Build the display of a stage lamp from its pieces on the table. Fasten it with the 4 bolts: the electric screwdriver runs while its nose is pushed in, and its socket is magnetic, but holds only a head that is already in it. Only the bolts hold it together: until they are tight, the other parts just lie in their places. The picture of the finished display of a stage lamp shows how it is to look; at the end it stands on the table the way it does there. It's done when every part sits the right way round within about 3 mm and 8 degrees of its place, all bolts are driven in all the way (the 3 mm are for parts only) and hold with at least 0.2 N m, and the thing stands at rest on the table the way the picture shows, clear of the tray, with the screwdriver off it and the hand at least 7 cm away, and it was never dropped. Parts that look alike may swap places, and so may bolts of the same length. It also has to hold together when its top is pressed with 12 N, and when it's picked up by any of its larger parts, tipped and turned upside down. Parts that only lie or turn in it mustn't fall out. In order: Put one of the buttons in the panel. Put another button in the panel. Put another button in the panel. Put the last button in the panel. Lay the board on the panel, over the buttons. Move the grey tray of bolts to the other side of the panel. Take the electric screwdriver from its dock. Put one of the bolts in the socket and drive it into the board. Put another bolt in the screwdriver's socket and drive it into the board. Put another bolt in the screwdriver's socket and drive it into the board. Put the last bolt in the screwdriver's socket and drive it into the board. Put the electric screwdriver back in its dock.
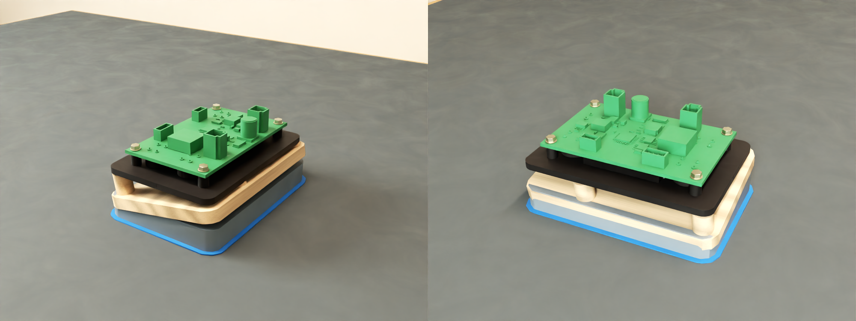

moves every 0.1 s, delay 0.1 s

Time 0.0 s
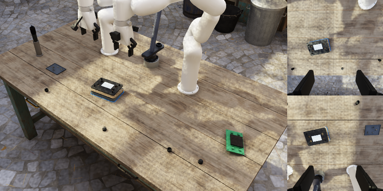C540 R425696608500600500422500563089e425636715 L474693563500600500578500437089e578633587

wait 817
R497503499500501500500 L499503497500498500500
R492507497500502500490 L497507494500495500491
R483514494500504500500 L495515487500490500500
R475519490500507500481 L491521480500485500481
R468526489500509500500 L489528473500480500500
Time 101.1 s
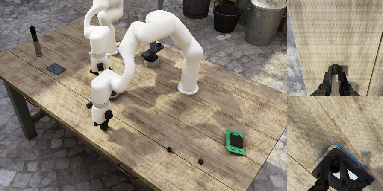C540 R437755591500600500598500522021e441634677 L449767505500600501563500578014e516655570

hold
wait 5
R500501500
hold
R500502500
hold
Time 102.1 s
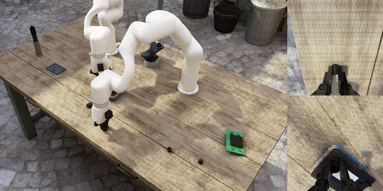C540 R437756591500600500598500522021e442634676 L449767505500600501563500578014e516655570

R500501500
R500501500
hold
hold
R500502500
hold
hold
R501501501
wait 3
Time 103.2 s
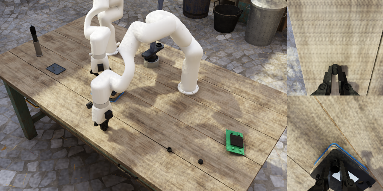C540 R437756591500600500598500522021e442634676 L449767505500600501563500578014e516655570

R500501500
hold
R500502500
hold
hold
hold
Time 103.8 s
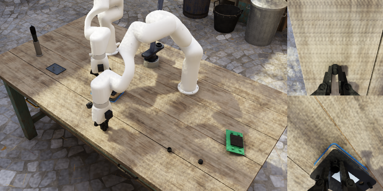C540 R437757591500600500598500522021e443634676 L449767505500600501563500578014e516655570

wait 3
Re491499500
hold
R500500500
R500501500
R500502500
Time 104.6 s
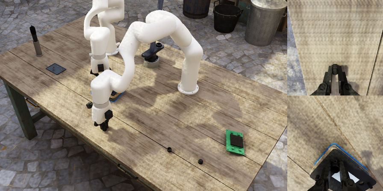C540 R437757591500600500598500522021e440634676 L449767505500600501563500578014e516655570

hold
R500501500
R500501500
hold
R500502500
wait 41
R500502500500500500514
R500502500500500500509
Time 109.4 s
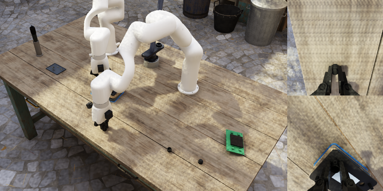C540 R437758591500600500598500522021e441634675 L449767505500600501563500578014e516655570

hold
hold
R500499500 L500499500
R500496501 L500496500
R500492500 L500492500
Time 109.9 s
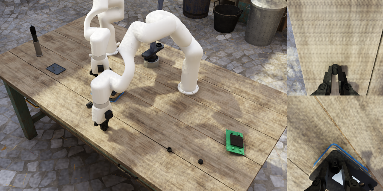C540 R437758591500600500598500522030e441634675 L449767505500600501563500578014e516655570

R500485500 L500485502501500502500
R498479499500500500504 L500479507503500504500
R493473497498497499500 L500473514507500508500
R486473496498493497500 L501472523511500512500
R478472494495489495500 L503471531515500518500
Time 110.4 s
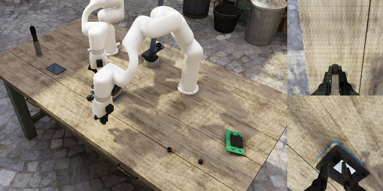C540 R435748591501600498597500525033e437633681 L449757509492599507563500578014e521650571

R473471492493486492500 L502470538518500522500
R474472490489484490503 L503471542521500524500
R480472488486484487505 L503472543522500525500
R489473487482485484500 L504470543522500525500
R498475487480487482500 L504471544521500525500
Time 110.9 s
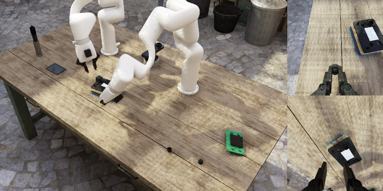C540 R424733586521596483586490550039e431632690 L451742529454581536563500578014e540639573

R506479489478489481500 L503469544521500526500
R510482491477492481500e483503514 L504470543522500526500
R513486493476494480500 L504469542522501525500
R516489494476495479500 L504470541521501525500
R517491496476495480500 L502472538519500523500
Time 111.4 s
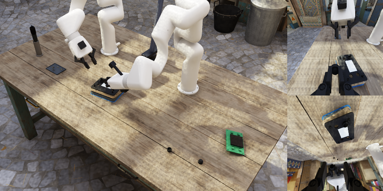C540 R428723580556569454572487568039e424633697 L452726552427536559563500578014e551635576

R516490495476496481500 L500476534517500520500
R515491496478497482500e499500483 L498482526512500515500
R515493497480498483500 L496488519508500510500
R513492498481499484500e551498445 L495493514505501506500
R511490497482499486500 L495498509
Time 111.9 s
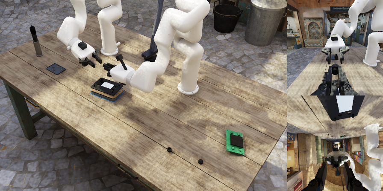C540 R436719578575526439564493576039e423633690 L451716566422502563563501578014e551635576

R509491497483499488500 L496500505
R506496499488500491500
R505499501493499494500 L499500501
R503500501497499496500
hold
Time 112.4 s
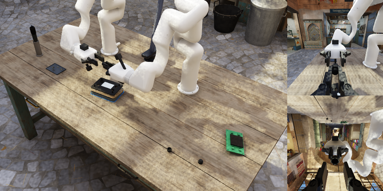C540 R439715577577501437563500577039e443637667 L450716568422500563563500578014e550635576

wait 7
L500500500
hold
hold
R501500499
R503500497
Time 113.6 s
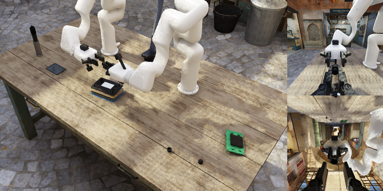C540 R439716577578500437563499578039e444638665 L450716568422500563563500578014e550635576

R505501495
R507501493
R508501492
R508500493
R505500495
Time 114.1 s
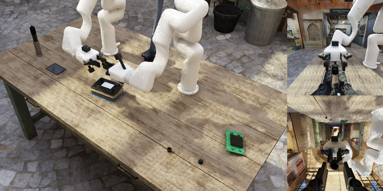C540 R443716574578500437563499578039e445638665 L450716568422500563563500578014e550635576

R504500496
hold
R501500499
R500500500500500500471
hold
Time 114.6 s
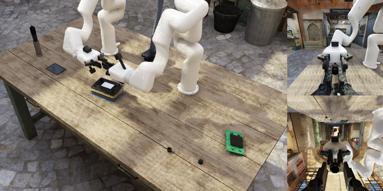C540 R444716573578500437563499578039e445638664 L450716568422500563563500578014e550635576

hold
hold
hold
hold
hold
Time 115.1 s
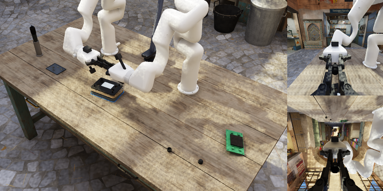C540 R444716573578500437563499578021e445638664 L450716568422500563563500578014e550635576

hold
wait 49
L500500500501500500516
hold
hold
hold
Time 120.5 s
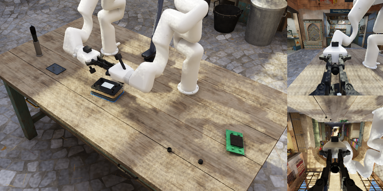C540 R444716573578500437563499578021e445638664 L450716568422500563563500578022e549635576

L501500500
R498500501500500502500 L503500498
R496501503501500505500 L507500494
R495503504501500510500 L512500490
R495506505502500515500e489489529 L517500486499500500500
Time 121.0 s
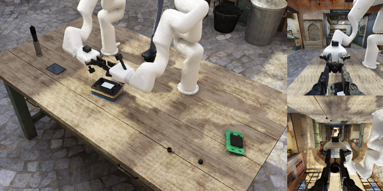C540 R443716573578502437563501578021e445638666 L451716567422500563563500578030e550635576

R495508504503499519500 L520501482499500499500
R496511504505497522500e446490554 L522502480498500498500
R497513503505496525500 L525505476496500496505
R495513502505495530500 L529507470494500493500
R497511501506493532500 L533510466492500490500
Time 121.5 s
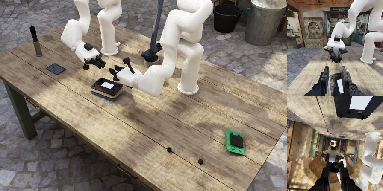C540 R441721576574531441557518580021e426633687 L462717558422505563563500578031e554634575

R494510502507492533500 L536512463491500489500
R495512503507490531500 L537514462490501488500
R496513503508489530500 L537515461489501487500
R496514504509487529500 L537515461489501487500
R495514504510486528500 L536515462489501487500
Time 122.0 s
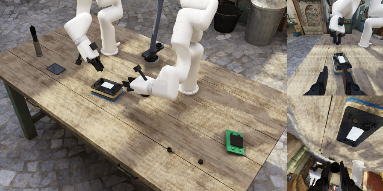C540 R439727578553573457527534590021e424633694 L481723539425530560562501578035e558634575

R495515505509483526500 L537515461489500486505
R496516506508480524500 L538514460489500486500
R494518506507477521500 L538515460489500487503
R494518506506475518500 L537514462489501487500
R494519506505473517500 L538515461489501487500
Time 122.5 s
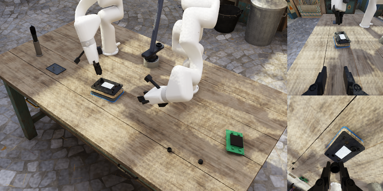C540 R436735580524595480482525595021e432632687 L501731519435556551562500578040e559634572

R494518506505473515500 L537513461489500487500
R495519506506474513500 L537514461490500487500
R496520504506478510500 L535512462489500487500e492504491
R497521504505484508500 L536513462489500487500
R498520503503489505500 L537513460489500486504
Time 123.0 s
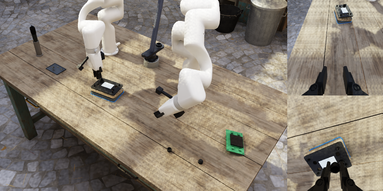C540 R433745583505600496437506577021e439634678 L521738499451578539563500578038e557636567

R499516501502494502500 L537515462490500487500
R499512501501498501500 L538514460489500487500
R500506499 L537513461489500487500
L537513460489500487497
L537513461489500487500
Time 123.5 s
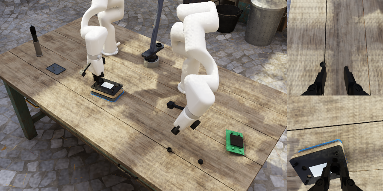C540 R433752583500600500429500570021e443635672 L541745479471593523563500578042e554639560

L537513461489500487500
L534514464489500487500
L531516468490500489500
L525516474492500491500
L519516480494500493500
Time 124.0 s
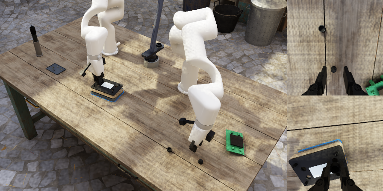C540 R433752583500600500429500570021e443635672 L560752460493600506563500578040e550645551

L510515488496500496500
L503512494
L500507499
L499504500
hold
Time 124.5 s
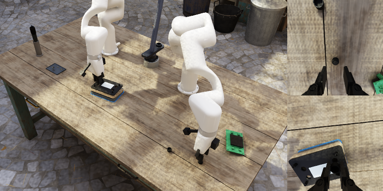C540 R433752583500600500429500570021e443635672 L566759454500600500563500578040e549648546

hold
hold
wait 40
R500501500 L500501500
R500502500 L500503501
R500505500 L500506501
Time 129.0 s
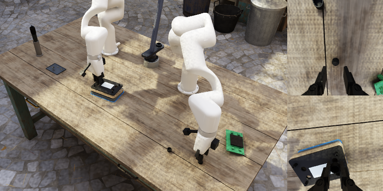C540 R433753583500600500429500570021e443635672 L566759454500600500563500578040e549649546

R500506500 L500510502
R500507500 L500513501
R500505500 L500514501e495506495
L500512500
L500508500
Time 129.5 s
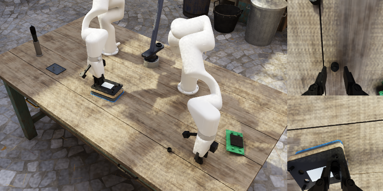C540 R433755583500600500429500570021e445636670 L566765455500600500563500578040e547650544

R500500500 L501505500
hold
hold
L500500500500500500470
hold
hold
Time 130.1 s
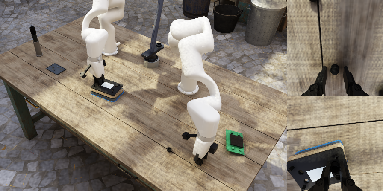C540 R433755583500600500429500570021e445636670 L566767455500600500563500578040e547652543

hold
hold
hold
hold
hold
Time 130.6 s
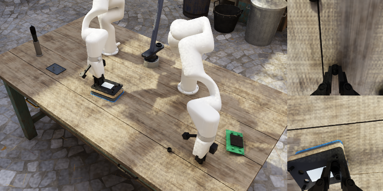C540 R433755583500600500429500570021e445636670 L566767455500600500563500578014e547652543

L500500500500500500494
hold
hold
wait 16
R500501500
R500502500
